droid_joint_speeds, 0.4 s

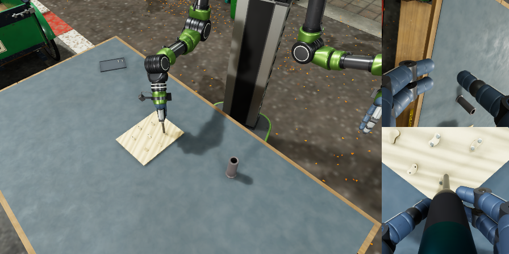R joints 2 7 94 22 -67 146, 572 -194 124, 1 1 -100, -87 -50 -1, 22, tips 0 -21 144, 12 20 146, -12 18 146. L joints 68 1 112 70 -86 114, 400 543 257, 54 -8 -84, 82 -15 55, 26, tips 0 22 146, 12 -21 147, -12 -21 147. Torso joints 699. Base. Camera 1194 251 992, -56 -28 -78, -44 90 0

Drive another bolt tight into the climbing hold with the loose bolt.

[0.00, 0.00, 0.00, 0.00, 0.00, 0.00, 0.94, 0.000, 0.000, 0.000, 0.000, 0.000, 0.000, 0.000, 0.000, 0.000, 0.00, 0.00, 0.00, 0.00, 0.00, 0.00, 0.79, 0.000, 0.000, 0.000, 0.000, 0.000, 0.000, 0.000, 0.000, 0.000, 0.000, 0.000, 0.000, 0.000]
